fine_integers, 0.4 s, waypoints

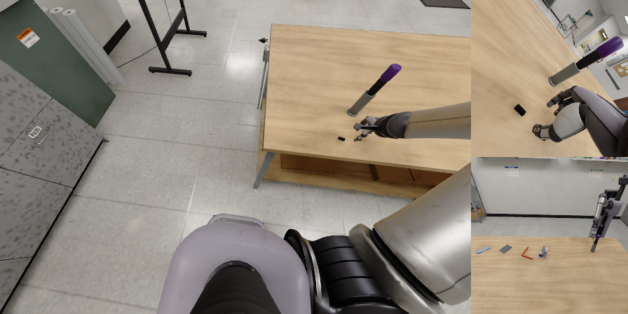R 517 -412 59, 0 0 -100, 96 -30 0, 25, tips 13 15 104, 13 68 105, 5 37 63, -8 34 55. Base. Head 8 64. Camera 112 6 566, 43 6 -90, 14 -99 0
51716,-41163,5898,25274,18635,-80,2457,1259,1527,10443,1251,6824,10525,522,3663,6270,-844,3403,5496,0,0,0,1378,11175

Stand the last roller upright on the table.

51773,-41170,4172,25249,18700,-35,1670,1278,1852,10442,1281,6078,10512,519,3702,6231,-845,3372,5426,-16,65,1,1378,11175
